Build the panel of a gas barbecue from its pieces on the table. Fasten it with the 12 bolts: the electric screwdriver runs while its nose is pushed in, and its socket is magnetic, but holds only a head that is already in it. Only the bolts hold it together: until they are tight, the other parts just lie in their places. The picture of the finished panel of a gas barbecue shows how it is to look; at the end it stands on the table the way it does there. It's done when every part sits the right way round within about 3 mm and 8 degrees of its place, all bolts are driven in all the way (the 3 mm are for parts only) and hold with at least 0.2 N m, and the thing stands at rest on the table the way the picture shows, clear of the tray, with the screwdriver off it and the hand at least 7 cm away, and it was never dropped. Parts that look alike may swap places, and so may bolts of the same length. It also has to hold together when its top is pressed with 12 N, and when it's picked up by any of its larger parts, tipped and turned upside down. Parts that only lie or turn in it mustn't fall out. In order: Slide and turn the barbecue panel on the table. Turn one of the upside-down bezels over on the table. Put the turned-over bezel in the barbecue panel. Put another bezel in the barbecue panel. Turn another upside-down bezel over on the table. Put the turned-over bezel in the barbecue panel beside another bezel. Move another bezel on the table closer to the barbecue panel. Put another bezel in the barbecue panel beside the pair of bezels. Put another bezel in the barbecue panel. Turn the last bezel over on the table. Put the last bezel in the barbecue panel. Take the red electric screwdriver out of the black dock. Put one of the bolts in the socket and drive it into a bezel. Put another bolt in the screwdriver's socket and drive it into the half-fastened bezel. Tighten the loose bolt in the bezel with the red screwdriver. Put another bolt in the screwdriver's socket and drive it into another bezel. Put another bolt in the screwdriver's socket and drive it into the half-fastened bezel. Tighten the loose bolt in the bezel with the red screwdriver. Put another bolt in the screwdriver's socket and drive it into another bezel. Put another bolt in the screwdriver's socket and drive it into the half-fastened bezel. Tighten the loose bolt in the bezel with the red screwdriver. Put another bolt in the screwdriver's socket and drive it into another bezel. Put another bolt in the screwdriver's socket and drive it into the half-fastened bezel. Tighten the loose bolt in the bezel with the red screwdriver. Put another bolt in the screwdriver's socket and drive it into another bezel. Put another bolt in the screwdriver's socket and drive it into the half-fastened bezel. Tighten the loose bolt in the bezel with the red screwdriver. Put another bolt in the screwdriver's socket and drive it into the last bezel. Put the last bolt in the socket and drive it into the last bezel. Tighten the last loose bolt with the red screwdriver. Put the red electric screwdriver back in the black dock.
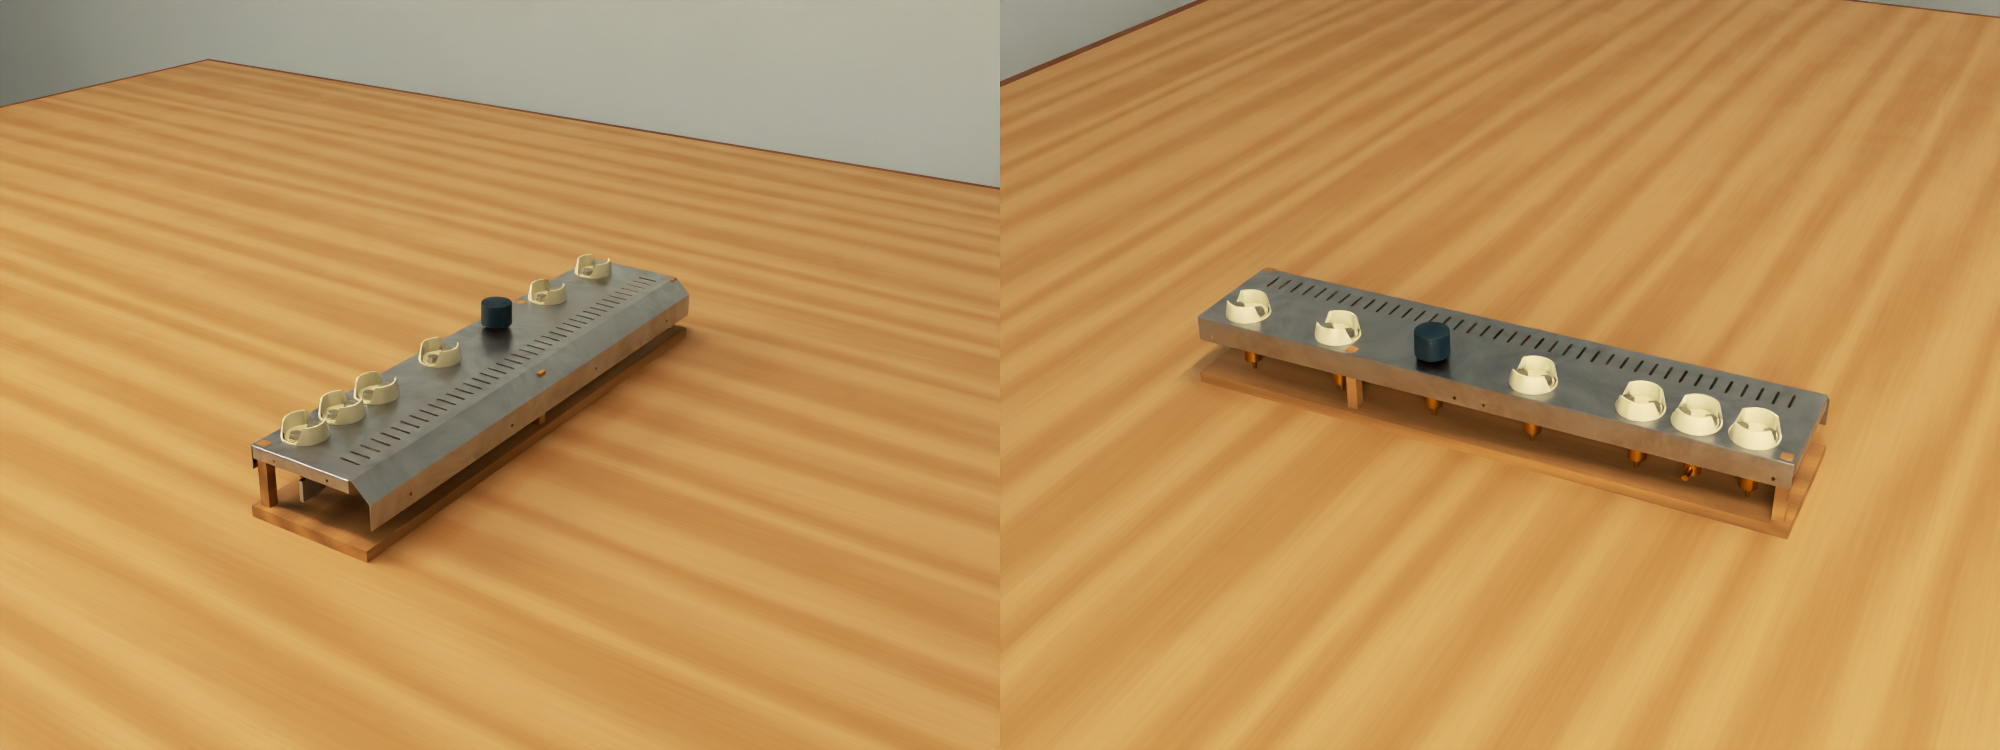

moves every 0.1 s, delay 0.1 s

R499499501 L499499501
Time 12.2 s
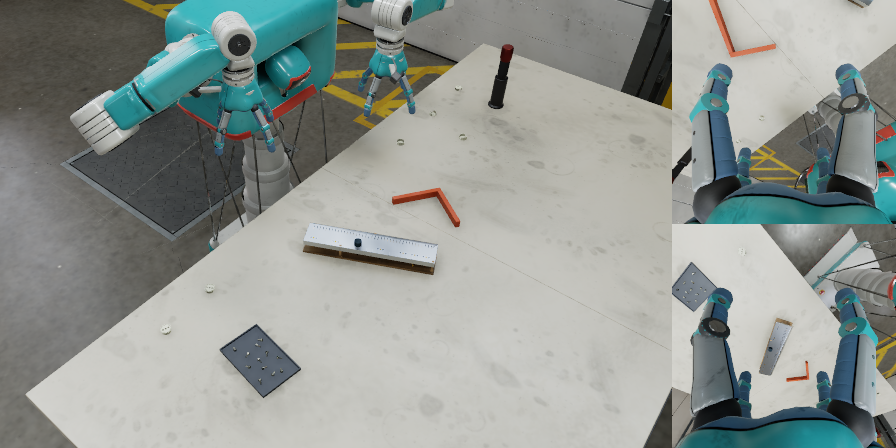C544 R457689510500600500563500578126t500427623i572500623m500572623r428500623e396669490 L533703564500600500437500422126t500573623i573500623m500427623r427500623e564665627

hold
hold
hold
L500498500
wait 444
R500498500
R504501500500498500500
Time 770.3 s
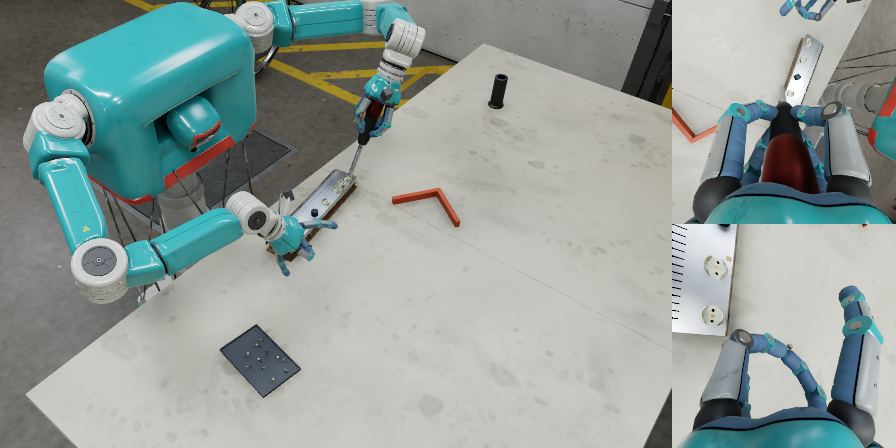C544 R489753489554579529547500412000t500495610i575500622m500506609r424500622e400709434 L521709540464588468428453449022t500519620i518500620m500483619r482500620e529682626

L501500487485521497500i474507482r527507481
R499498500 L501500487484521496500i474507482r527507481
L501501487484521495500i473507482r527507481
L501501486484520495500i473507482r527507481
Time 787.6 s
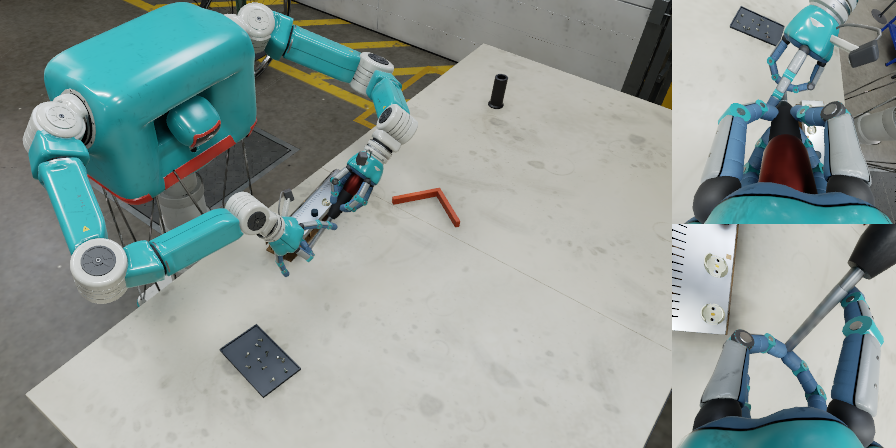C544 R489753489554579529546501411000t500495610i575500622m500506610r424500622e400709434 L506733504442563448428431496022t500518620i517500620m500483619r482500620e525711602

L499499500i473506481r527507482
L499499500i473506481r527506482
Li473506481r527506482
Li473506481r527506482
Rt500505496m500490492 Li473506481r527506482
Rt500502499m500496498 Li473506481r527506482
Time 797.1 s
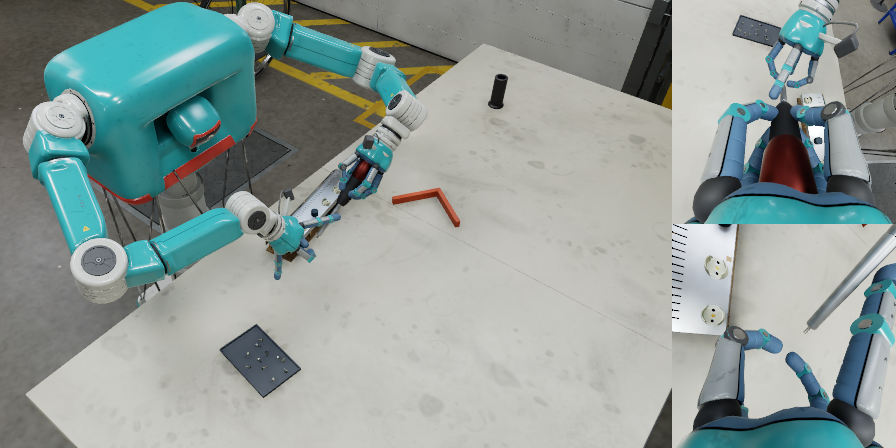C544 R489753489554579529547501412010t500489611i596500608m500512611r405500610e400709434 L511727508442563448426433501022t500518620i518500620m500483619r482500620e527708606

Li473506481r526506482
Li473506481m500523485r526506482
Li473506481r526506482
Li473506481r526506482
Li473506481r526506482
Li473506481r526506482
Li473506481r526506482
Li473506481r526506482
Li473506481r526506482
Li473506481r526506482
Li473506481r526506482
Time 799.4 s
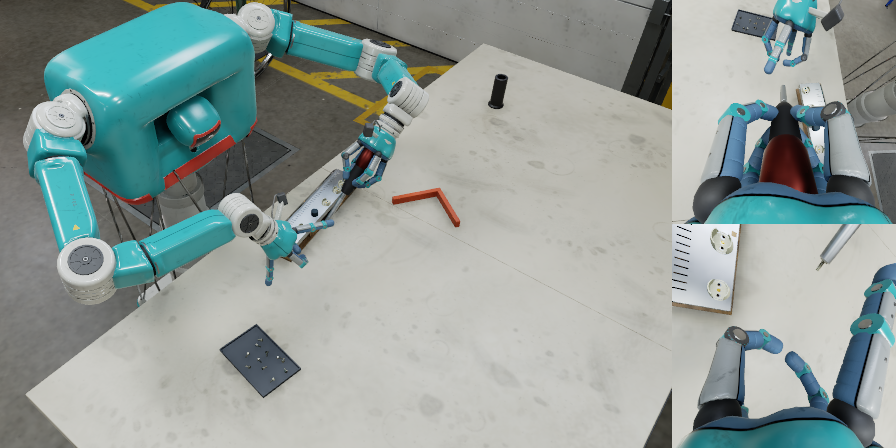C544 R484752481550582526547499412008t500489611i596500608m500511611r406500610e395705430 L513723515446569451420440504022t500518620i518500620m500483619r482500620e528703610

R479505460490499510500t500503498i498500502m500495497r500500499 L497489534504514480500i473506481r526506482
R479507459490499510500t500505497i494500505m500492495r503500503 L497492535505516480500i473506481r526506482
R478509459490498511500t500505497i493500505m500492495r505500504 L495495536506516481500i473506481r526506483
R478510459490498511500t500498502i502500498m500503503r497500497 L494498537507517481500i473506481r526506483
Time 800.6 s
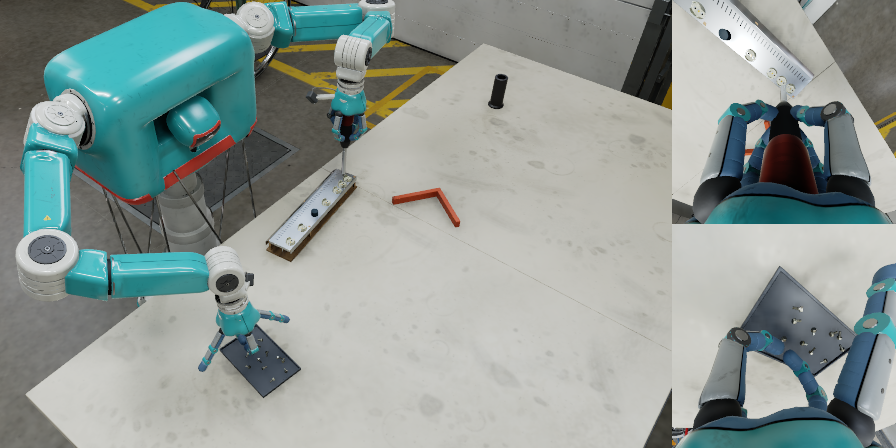C544 R458766432510599491558487419004t500491611i596500608m500508611r404500609e385694424 L510725559495600498420497560022t500518620i518500620m500483619r482500620e528685629

L499499502i473506481r526506483
Li473506481r526506483
Li473506481r526506483
R499498501 Li473506481r526506483
Li473506481r526506483
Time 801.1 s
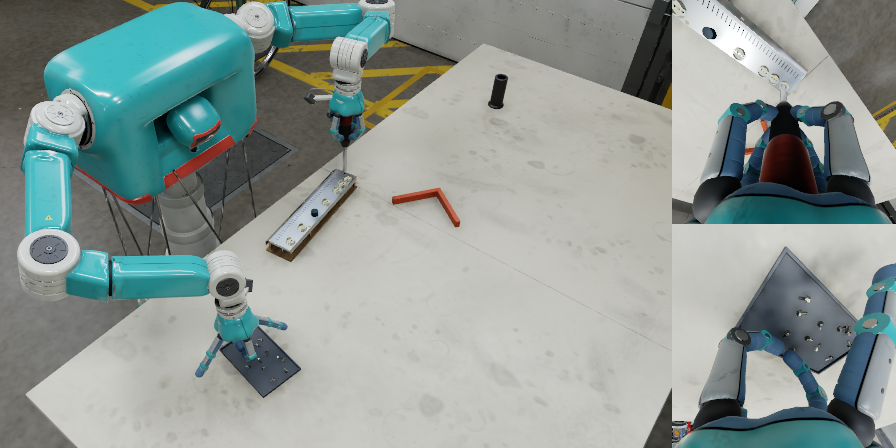C544 R458767430508599489558486420004t500491611i596500608m500508611r404500609e385694424 L509726560498600501422498562022t500518620i518500620m500483619r482500620e528685629

Li473506481r526506483
Li473506481r526506483
Li473506481r526506483
Li473506481r526506483
Li473506481r526506483
Li473506481r526506483
Li473506481r526506483
Li473506481r526506483
Li473506481r526506483
Li473506481r526506483
Li473506481r526506483
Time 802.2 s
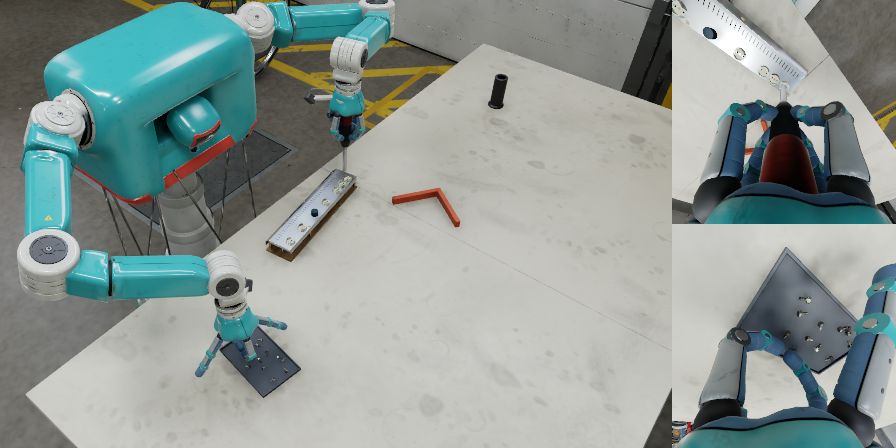C544 R458767430508599489558486420004t500491611i596500608m500508611r404500609e385694424 L509726560498600501422498562022t500518620i518500620m500483619r482500620e528685629

Li473506481r526506483
Li473506481r526506483
Li473506481r526506483
Li473506481r526506483
Li473506481r526506483
Li473506481r526506483
Li473506481r526506483
Li473506481r526506483
Li473506481r526506483
Li473506481r526506483
Li473506481r526506483
Li473506481r526506483
Li473506481r526506483
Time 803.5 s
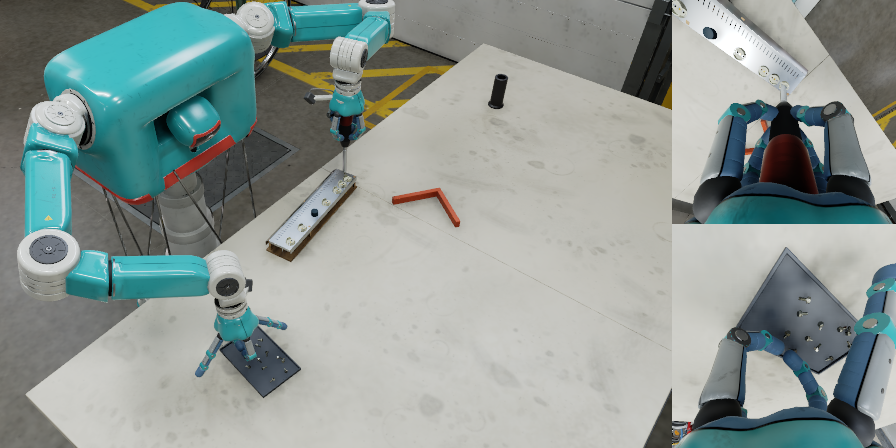C544 R458767430508599489558486420004t500491611i596500608m500508611r404500609e385694424 L509726560498600501422498562022t500518620i518500620m500483619r482500620e528685629

Li473506481r526506483
Li473506481r526506483
Li473506481r526506483
Li473506481r526506483
Li473506481r526506483
Li473506481r526506483
Li473506481r526506483
Li473506481r526506483
Li473506481r526506483
Li473506481r526506483
Li473506481r526506483
Li473506481m501523485r526506483
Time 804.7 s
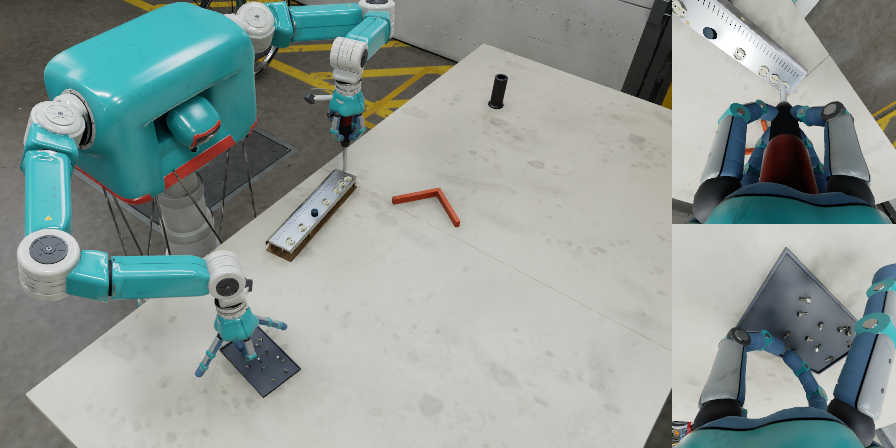C544 R458767430508599489558486420004t500491611i596500608m500508611r404500609e385694424 L509726560498600501422498562022t500518620i518500620m500483619r482500620e528685629

Li473506481m501523485r526506483
Li473506481m501523485r526506483
Li473506481m501523485r526506483
Li473506481m501523485r526506483
Li473506481m501523485r526506483
Lt500482490i473506481m501523485r526506483
Li473506481m501523485r526506483
Li473506481m501523485r526506483
Li473506481m501523485r526506483
Li473506481m501523485r526506483
Li473506481m501523485r526506483
Li473506481m501523485r526506483
Li473506481m501523485r526506483
Li473506481m501523485r526506483
Lt500481489i473506481m501523485r526506483
Li473506481m501523485r526506483
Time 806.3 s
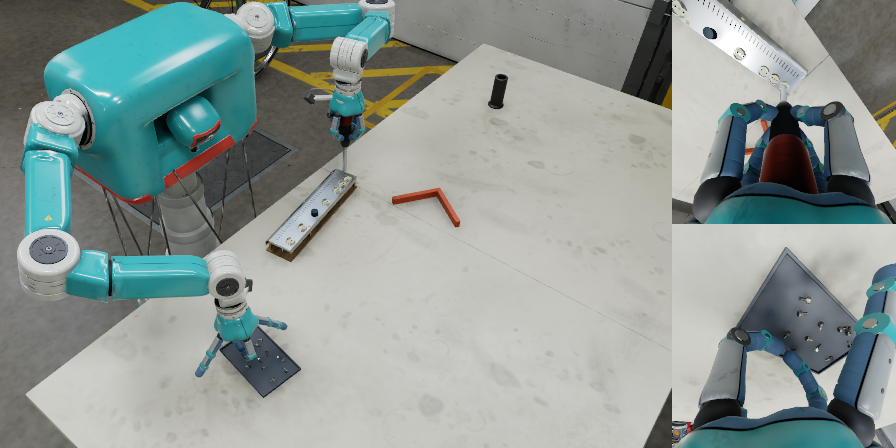C544 R458767430508599489558486420004t500491611i596500608m500508611r404500609e385694424 L509726560498600501422498562022t500519620i518500620m500483619r482500620e528685629

Li473506481m501523485r526506483
Li473506481m501523485r526506483
Li473506481m501523485r526506483
Li473506481m501523485r526506483
Li473506481m501523485r526506483
Li473506481m501523485r526506483
Li473506481m501523485r526506483
Li473506481m501523485r526506483
L500500500i473506481m501523485r526506483
L501502500i473506481m501523485r526506483
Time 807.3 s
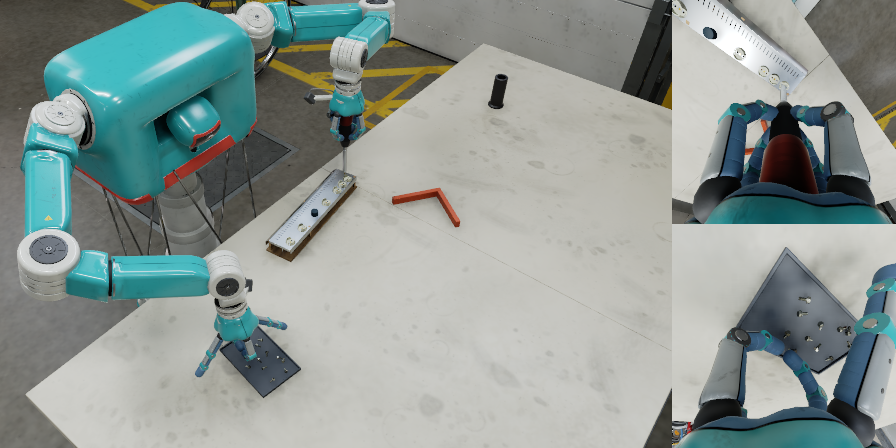C544 R458767430508599489558486420004t500491611i596500608m500508611r404500609e385694424 L509726560498600501422498562022t500518620i518500620m500483619r482500620e528685629

L501503500i473506481m501523485r526506483
L501503500i473506481m501523485r526506483
L500503500i473506481m501523485r526506483
L500504500i473506481m501523485r526506483
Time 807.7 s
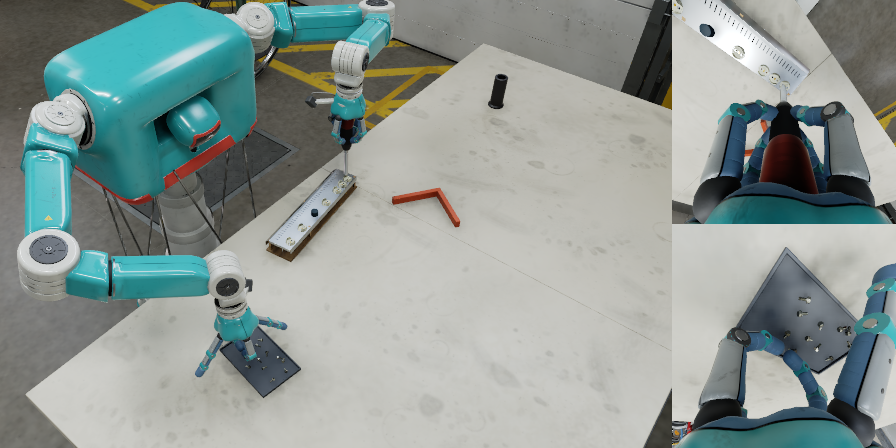C544 R458767430508599489558486420004t500491611i596500608m500508611r404500609e385694424 L510729560498600501422498562022t500518620i518500620m500483619r482500620e528687629

L501503500i473506481m501523485r526506483
L501501500i473506481m501523485r526506483
Li473506481m501523485r526506483
Li473506481m501523485r526506483
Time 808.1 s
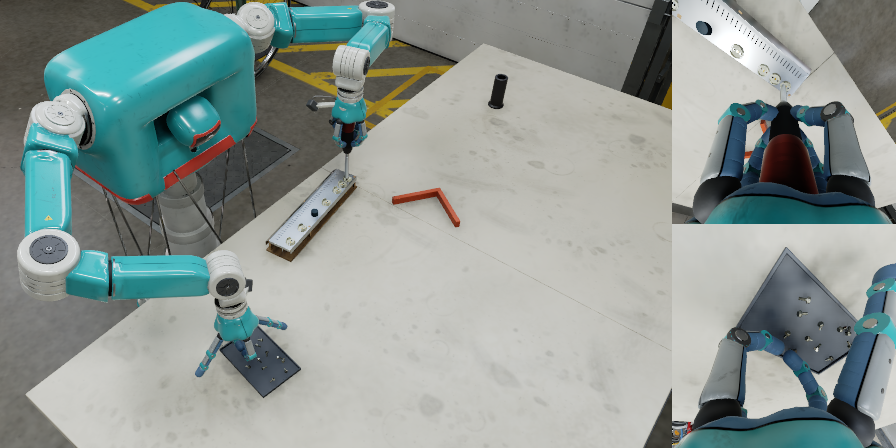C544 R458767430508599489558486420004t500491611i596500608m500508611r404500609e385694424 L511731560498600501422498562022t500518620i518500620m500483619r482500620e528688629

Li473506481m501523485r526506483
Li473506481m501523485r526506483
L499497501500500501500i473506481m501523485r526506483
Li473506481m501523485r526506483
Li473506481m501523485r526506483
Li473506481m501523485r526506483
Li473506481m501523485r526506483
Li473505481m501523485r526506483
Li473505481m501523485r526506483
Li473505481m501523485r526506483
Li473505481m501523485r526506483
Li473505481m501523485r526506483
Li473505481m501523485r526506483
Li473505481m501523485r526506483
Li473505481m501523485r526506483
Li473505481m501523485r526506483
Li473505481m501523485r526506483
Li473505481m501523485r526506483
Li473505481m501523485r526506483
Li473505481m501523485r526506483
Li473505481m501523485r526506483
Li473505481m501523485r526506483
Li473505481m501523485r526506483
Li473505481m501523485r526506483
Li473505481m501523485r526506483
Li473505481m501523485r526506483
Li473505481m501523485r526506483
Li473505481m501523485r526506483
Li473505481m501523485r526506483
Li473505481m501523485r526506483
Li473505481m501523485r526506483
Li473505481m501523485r526506483
Li473505481m501523485r526506483
Li473505481m501523485r526506483
Li473505481m501523485r526506483
Li473505481m501523485r526506483
Li473505481m501523485r526506483
Li473505481m501523485r526506483
Li473505481m501523485r526506483
Li473505481m501523485r526506483
Li473505481m501523485r526506483
Li473505481m501523485r526506483
L499498500i473505481m501523485r526506483
L500500500i473505481m501523485r526506483
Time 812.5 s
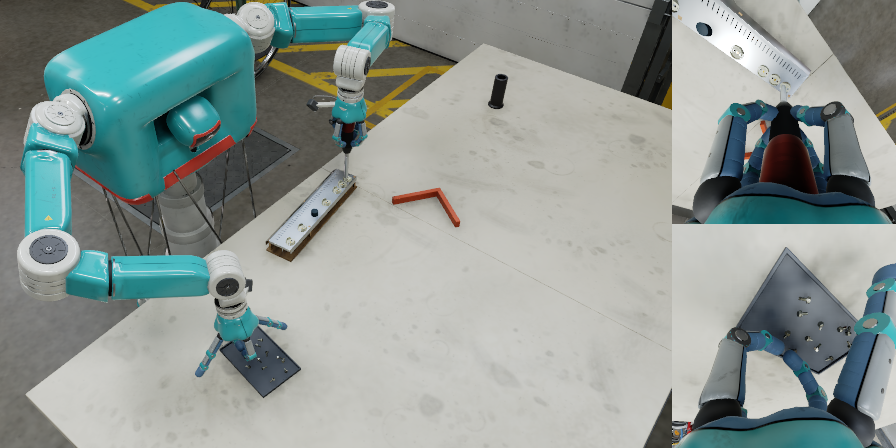C544 R458767430508599489558486420004t500491611i596500608m500508611r404500609e385694424 L511731560497600501422497562022t500518620i518500620m500483619r482500620e528688629

L500501500i473505481m501523485r526506483
L500501501i473505481m501523485r526506483
Li473505481m501523484r526506483
Li473505481m501523484r526506483
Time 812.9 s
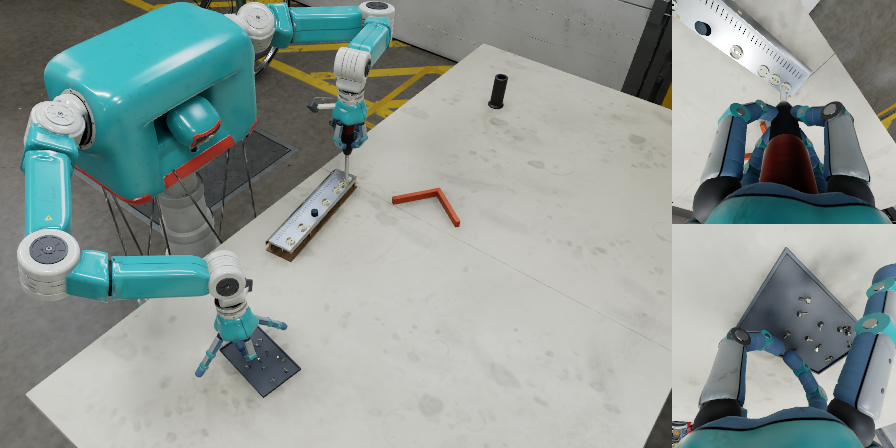C544 R458767430508599489558486420004t500491611i596500608m500508611r404500609e385694424 L511732560497600501422497562022t500518620i518500620m500483619r482500620e528688629

L499498500i473505481m501523485r526506483
L500499500i473505481m501523485r526506483
L500500500i473505481m501523485r526506483
Li473505481m501523485r526506483
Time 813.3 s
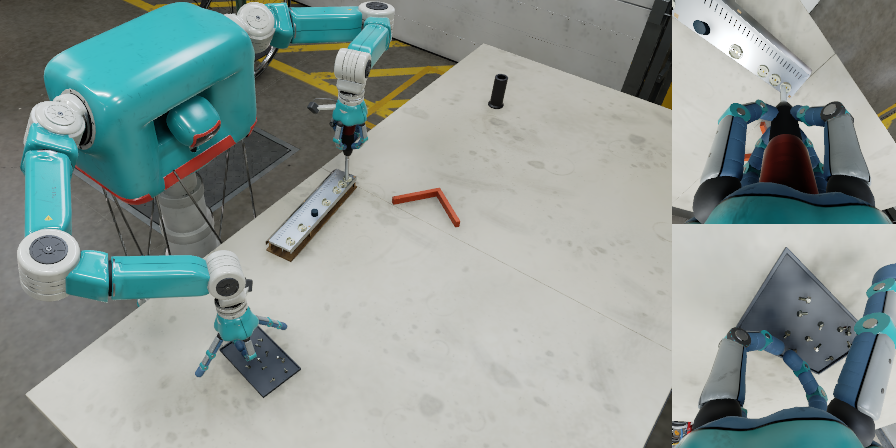C544 R458767430508599489558486420004t500491611i596500608m500508611r404500609e385694424 L511732560497600501422497562022t500518620i518500620m500483619r482500620e528689629

Li473505481m501523485r526506483
Li473505481m501523485r526506483
Li473505481m501523485r526506484
Li473505481m501523485r526506484
Li473505481m501523485r526506483
Li473505481m501523485r526506483
Li473505481m501523485r526506483
Li473505481m501523485r526506483
Li473505481m501523485r526506483
Li473505481m501523485r526506483
Li473505481m501523485r526506483
Li473505481m501523485r526506483
Li473505481m501523485r526506483
Li473505481m501523485r526506483
Li473505481m501523485r526506483
Li473505481m501523485r526506483
Li473505481m501523485r526506483
Li473505481m501523485r526506483
Li473505481m501523485r526506483
Li473505481m501523485r526506483
Li473505481m501523485r526506483
Li473505481m501523485r526506483
Li473505481m501523485r526506483
Li473505481m501523485r526506483
Li473505481m501523485r526506483
Li473505481m501523485r526506483
Li473505481m501523485r526506483
Li473505481m501523485r526506483
Li473505481m501523485r526506483
Li473505481m501523485r526506483
Li473505481m501523485r526506483
Li473505481m501523485r526506483
Li473505481m501523485r526506483
Li473505481m501523485r526506483
Li473505481m501523485r526506483
Li473505481m501523485r526506483
Li473505481m501523485r526506483
Li473505481m501523485r526506483
Li473505481m501523485r526506483
Li473505481m501523485r526506483
Li473505481m501523485r526506483
Li473505481m501523485r526506483
L499499502i473505481m501523485r526506483
L498499503i473505481m501523485r526506483
L498498503i473505481m501523485r526506483
L499498503i473505481m501523485r526506483
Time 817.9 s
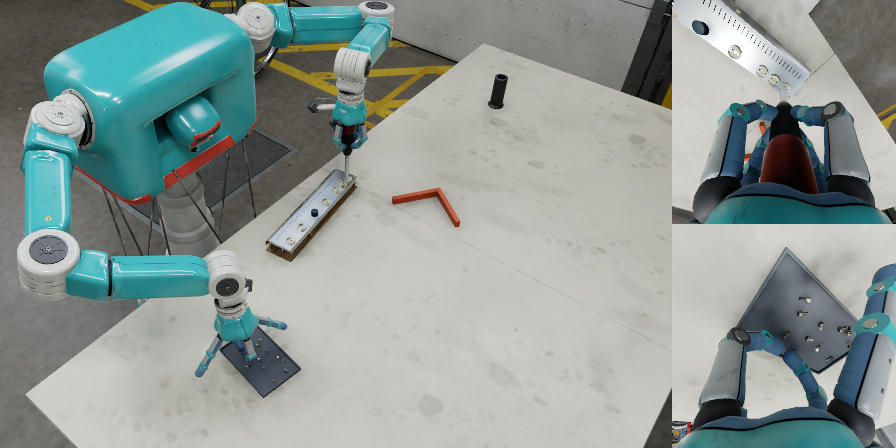C544 R458767430508599489558486420004t500491611i596500608m500508611r404500609e385694424 L511733560497600501422497562022t500518620i518500620m500483619r482500620e528689630

L499497502i473505481m501523485r526506483
Li473505481m501523485r526506483
L499497499i473505481m501523485r526506483
L500497498i473505481m501523485r526506483
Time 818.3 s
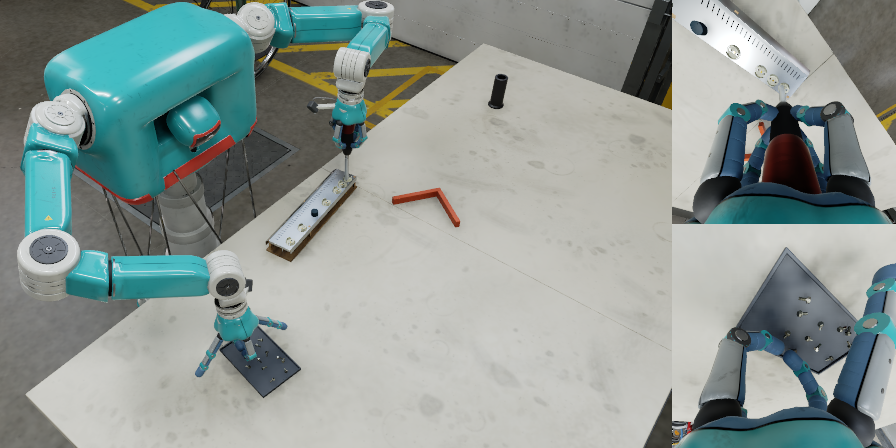C544 R458767430508599489558486420004t500491611i596500608m500508611r404500609e385694424 L511732561497600501422497562022t500518620i518500620m500483619r482500620e528688630

Li473505481m501523485r526506483
Li473505481m501523485r526506483
Li473505481m501523485r526506483
Li473505481m501523485r526506483
Li473505481m501523485r526506483
Li473505481m501523485r526506483
Li473505481m501523485r526506483
Li473505481m501523485r526506483
L499497500i473505481m501523485r526506483
L499498500i473505481m501523485r526506483
